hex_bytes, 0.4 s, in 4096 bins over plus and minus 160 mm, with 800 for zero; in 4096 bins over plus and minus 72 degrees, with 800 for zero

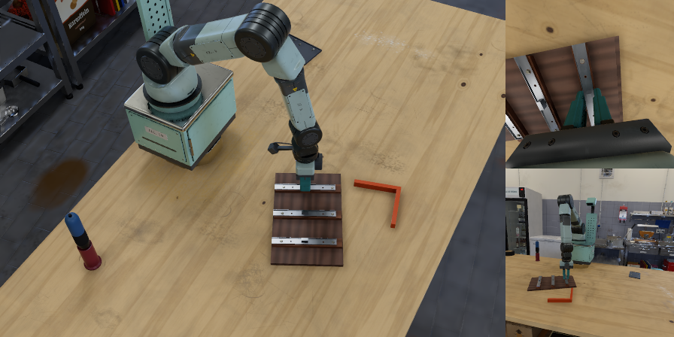R 60 1429 1128, 0 100 -1, 7 1 100, 18. Camera 1465, -5 77 64, 100 6 0

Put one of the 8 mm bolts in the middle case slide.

7D59A06297F47FA7C1E03
